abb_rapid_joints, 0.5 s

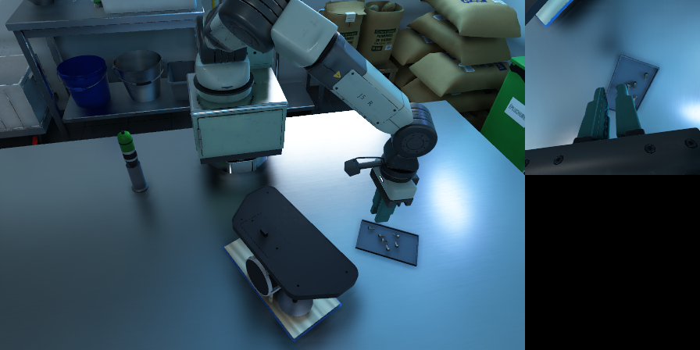R joints -1 57 49 95 -51 54 -18, 443 249 921, 0 0 -100, -100 5 0, 14. Camera 883 -113 1517, -70 16 -69, 20 98 2
MoveAbsJ [-0.8,57.0,48.7,94.5,-51.4,53.6,-17.6], vmax, fine, tool0;
g_MoveTo 13.9;

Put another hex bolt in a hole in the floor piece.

MoveAbsJ [-3.9,66.6,51.9,88.9,-60.6,56.1,-47.0], vmax, fine, tool0;
